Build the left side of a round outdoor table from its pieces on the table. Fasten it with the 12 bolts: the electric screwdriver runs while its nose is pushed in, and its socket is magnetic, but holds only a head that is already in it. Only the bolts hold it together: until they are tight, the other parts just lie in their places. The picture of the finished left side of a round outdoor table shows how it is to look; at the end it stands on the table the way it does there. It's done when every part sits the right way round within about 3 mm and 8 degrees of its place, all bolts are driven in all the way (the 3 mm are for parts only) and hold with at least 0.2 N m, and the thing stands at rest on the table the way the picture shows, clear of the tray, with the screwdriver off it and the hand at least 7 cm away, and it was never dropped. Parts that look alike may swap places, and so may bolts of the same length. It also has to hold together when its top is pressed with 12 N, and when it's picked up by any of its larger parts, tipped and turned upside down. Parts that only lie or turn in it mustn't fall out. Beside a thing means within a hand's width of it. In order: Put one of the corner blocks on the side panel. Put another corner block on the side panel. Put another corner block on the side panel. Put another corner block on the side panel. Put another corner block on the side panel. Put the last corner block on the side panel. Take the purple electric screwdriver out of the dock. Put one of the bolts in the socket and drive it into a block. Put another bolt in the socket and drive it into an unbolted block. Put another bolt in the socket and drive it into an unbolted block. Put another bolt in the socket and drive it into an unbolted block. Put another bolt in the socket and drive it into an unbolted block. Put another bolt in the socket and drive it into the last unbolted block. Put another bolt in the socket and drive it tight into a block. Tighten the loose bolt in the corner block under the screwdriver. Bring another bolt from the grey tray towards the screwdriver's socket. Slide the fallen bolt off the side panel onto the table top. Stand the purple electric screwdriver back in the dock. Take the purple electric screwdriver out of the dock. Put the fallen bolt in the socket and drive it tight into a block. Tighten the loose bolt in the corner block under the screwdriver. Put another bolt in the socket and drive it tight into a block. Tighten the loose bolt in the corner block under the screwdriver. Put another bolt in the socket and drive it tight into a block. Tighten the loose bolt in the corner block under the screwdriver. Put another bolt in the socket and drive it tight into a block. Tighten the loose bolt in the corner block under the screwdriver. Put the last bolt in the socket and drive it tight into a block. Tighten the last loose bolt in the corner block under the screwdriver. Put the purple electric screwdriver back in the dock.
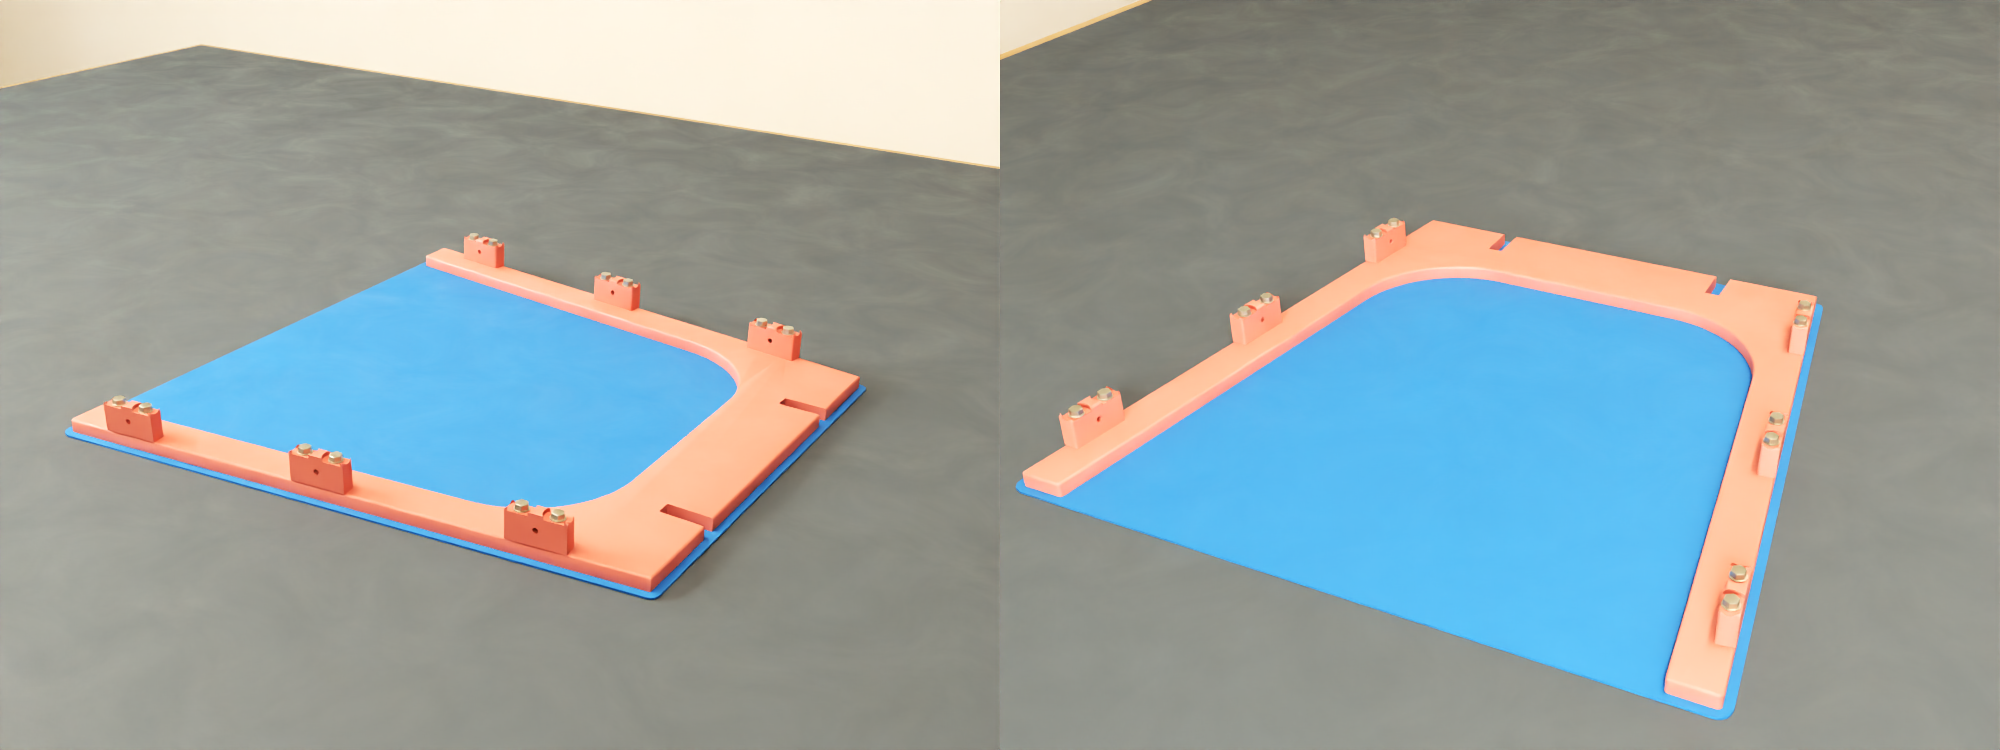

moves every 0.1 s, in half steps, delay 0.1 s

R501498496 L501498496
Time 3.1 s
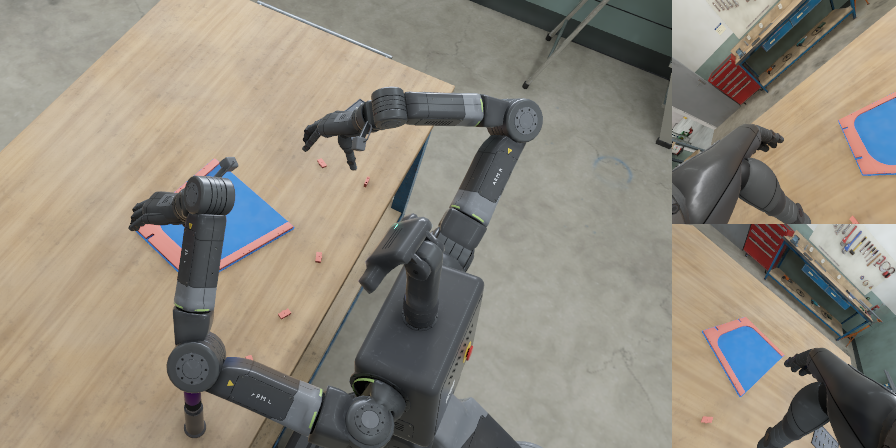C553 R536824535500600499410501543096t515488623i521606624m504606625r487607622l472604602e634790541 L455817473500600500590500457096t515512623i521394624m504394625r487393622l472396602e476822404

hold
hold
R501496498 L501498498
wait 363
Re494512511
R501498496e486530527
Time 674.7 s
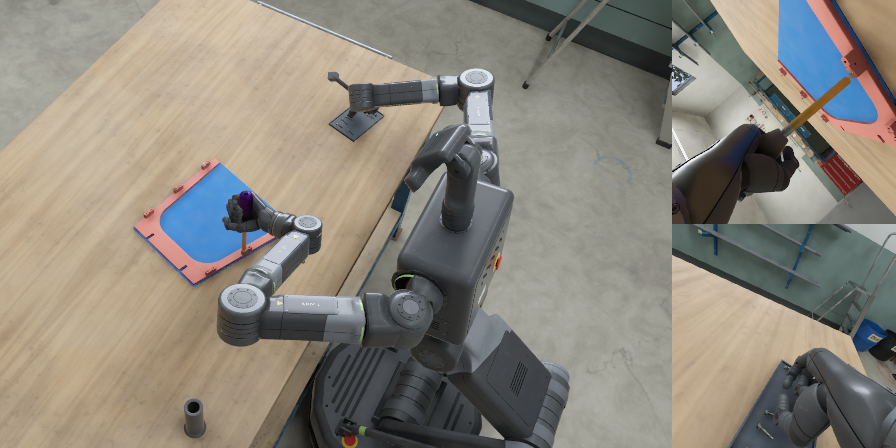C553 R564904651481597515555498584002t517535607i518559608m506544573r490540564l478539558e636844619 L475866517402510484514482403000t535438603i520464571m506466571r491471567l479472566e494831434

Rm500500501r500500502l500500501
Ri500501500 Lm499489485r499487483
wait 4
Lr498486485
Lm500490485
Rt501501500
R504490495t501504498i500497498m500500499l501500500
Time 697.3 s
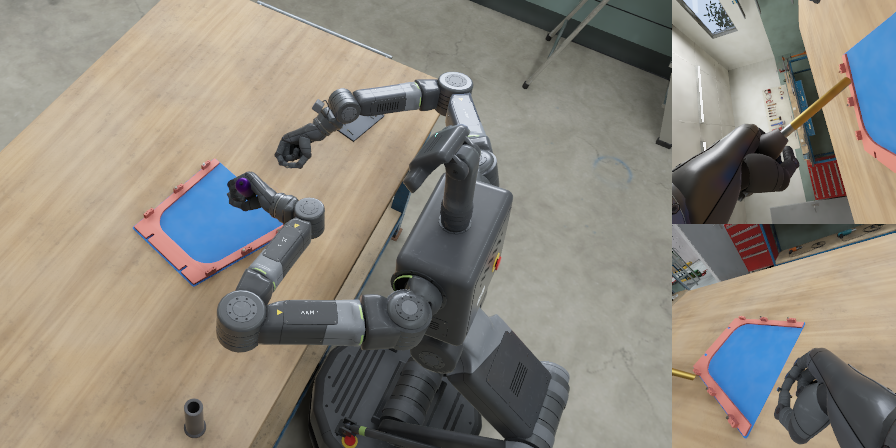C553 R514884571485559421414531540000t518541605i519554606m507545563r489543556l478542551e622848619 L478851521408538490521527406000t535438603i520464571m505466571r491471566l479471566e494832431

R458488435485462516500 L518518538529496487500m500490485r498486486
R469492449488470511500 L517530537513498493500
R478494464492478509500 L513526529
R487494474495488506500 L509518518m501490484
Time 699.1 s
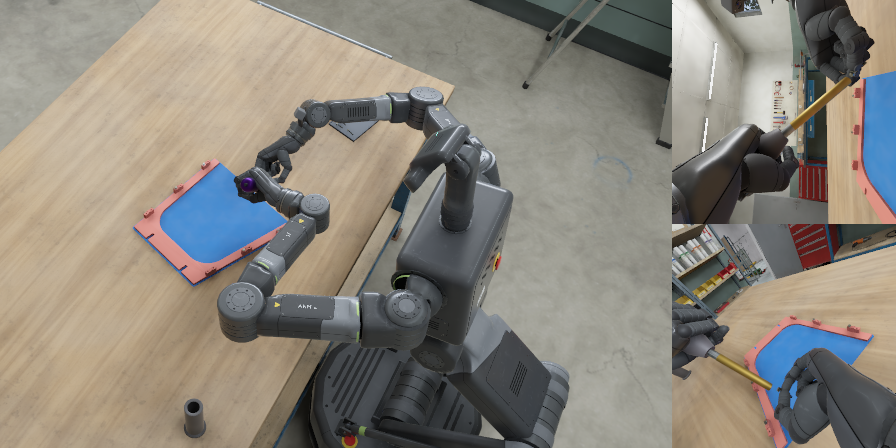C553 R505881555503549413403523509000t518541605i519554606m507545563r489543556l478542551e604858613 L482857531412546496526541413000t535438603i520464571m506466571r491471567l479471566e494841441

Ri503487492 Li502492485
hold
Lr498487485
Lm500490485
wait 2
L501498498498498496500
L499498502498494493500
L500498503498494493500e500492516
L505498504r499487484
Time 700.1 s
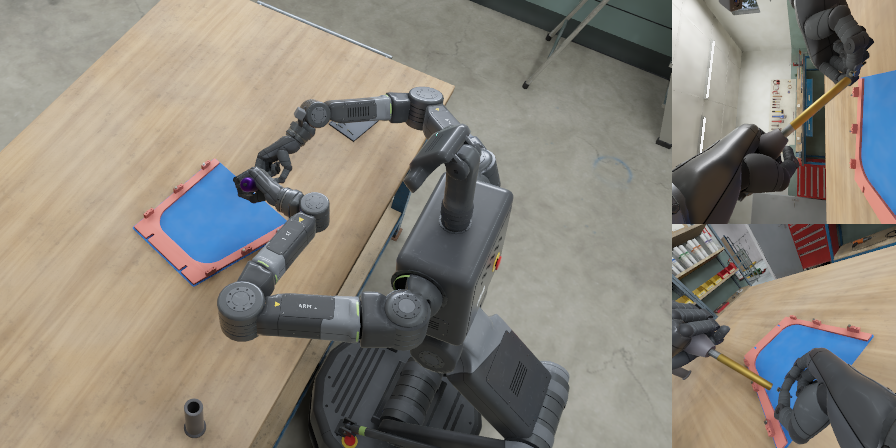C553 R505881555503549413403523509000t518541605i519554606m507545563r489543556l478542551e604858613 L481858531412548494528540413000t535438603i520464571m506466571r491470568l479472566e494841442

L503500503i501492485
R503496497 L503502503
L503504500l499489482
L504502501
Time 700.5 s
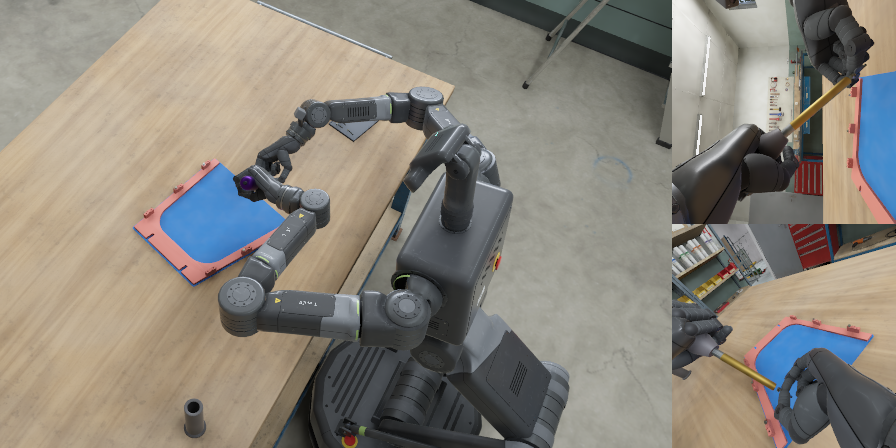C553 R505881555503549413403523509000t518541605i519554606m507545563r489543556l478542551e604858613 L482859532413549492530539413000t535438603i520464571m506466571r491470567l479472566e494840444

hold
L503498500
L503498500
L500500500
hold
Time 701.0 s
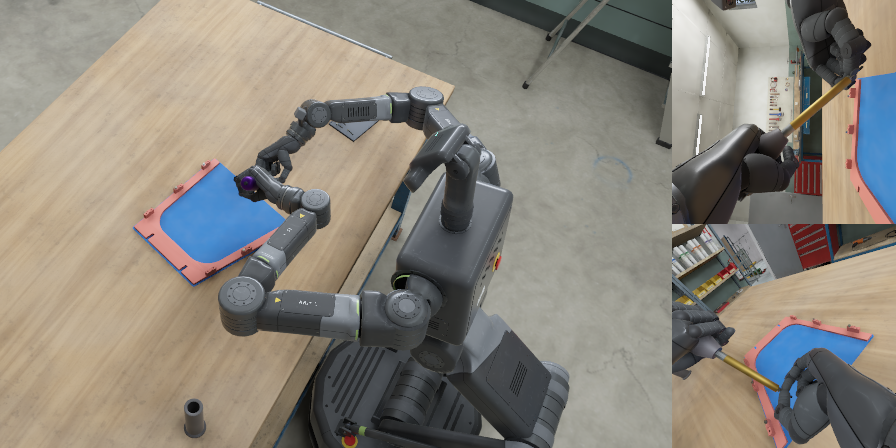C553 R505881555503549413403523509000t518541605i519554606m507545563r489543556l478542551e604858613 L482859532413549493530539413000t535438603i520464571m506466571r491470567l479472566e495841444

hold
L503500497
L504500495m499489485
Lr498488483
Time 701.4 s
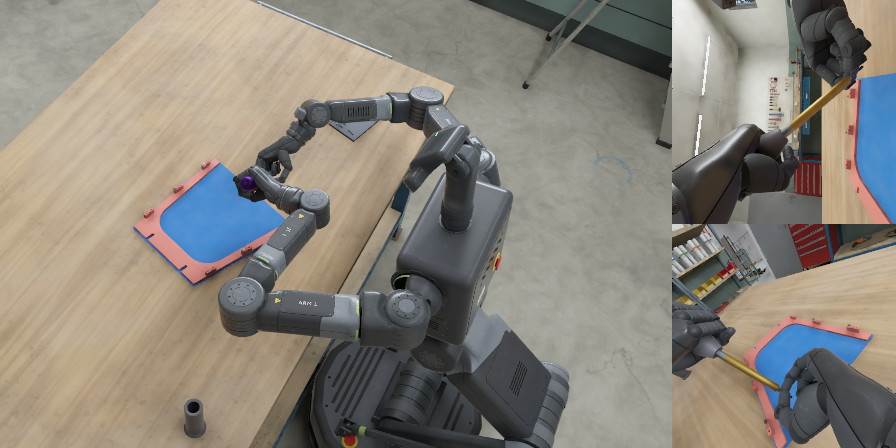C553 R505881555503549413403523509000t518541605i519554606m507545563r489543556l478542551e604858613 L482860532413550493530539413000t535438603i520464571m506466571r491470567l479472566e495841444

L504498498
hold
L504496501r499487484
Lm500490485
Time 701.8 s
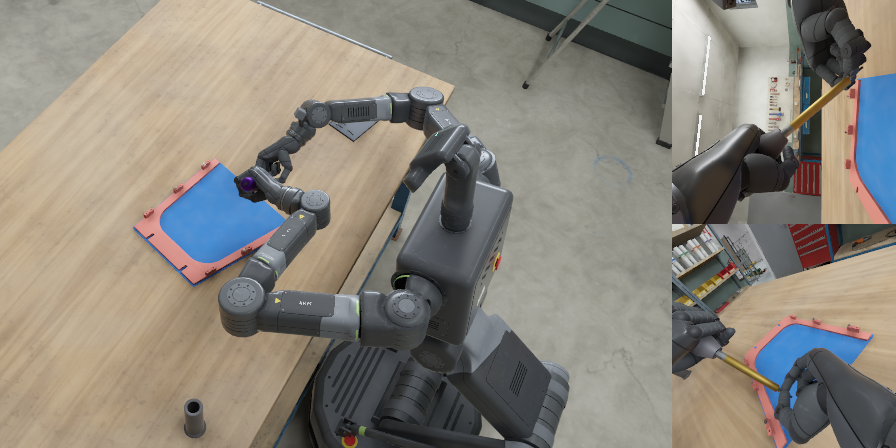C553 R505881555503549413403523509000t518541605i519553606m507545563r489543556l478542551e604858613 L482860532414550493530539413000t535438603i520464571m505466571r491471566l479472566e495841444

Ri503488492 L504496501
Lm501490485
L501496498r498486485
L500496500
Lr498486486
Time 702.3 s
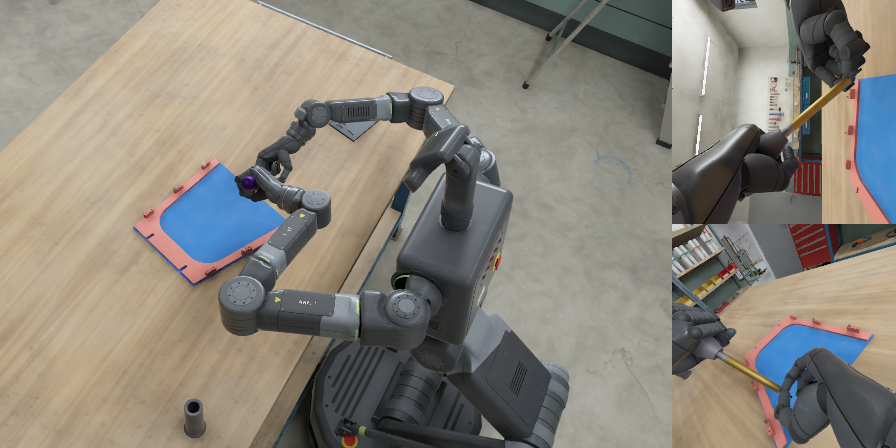C553 R505881555503548413403523509000t518541605i519553606m507545563r489543556l478542551e604858613 L482860533413549493530539413000t535438603i520464571m505466571r491471566l479472566e495841445

hold
L501498496500498500500
hold
hold
hold
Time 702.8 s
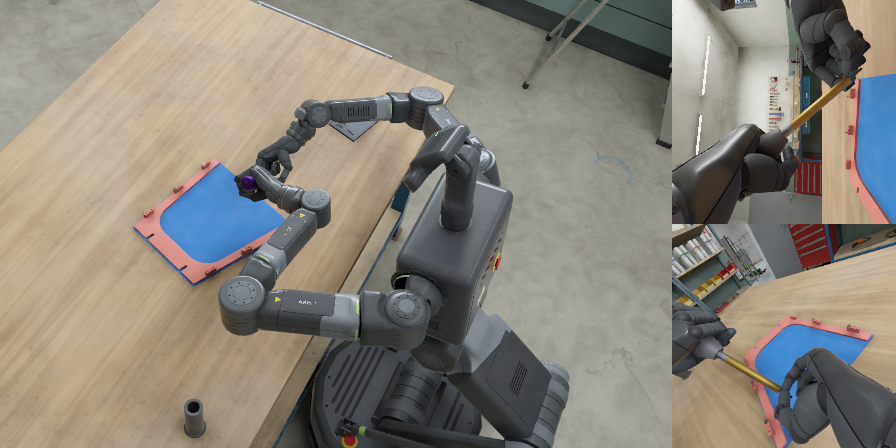C553 R505881555503548413403523509000t518541605i519554606m507545563r489543556l478542551e604858613 L482860533413549492530539413000t535438603i520464571m506466571r491471566l479472566e495841445

Lr499486486
hold
hold
hold
Lr498486487
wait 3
R501498498t502511492i502491495
Rt500503498i500497499
Rt500499500i500501500
Rt500498500 Lr499487485
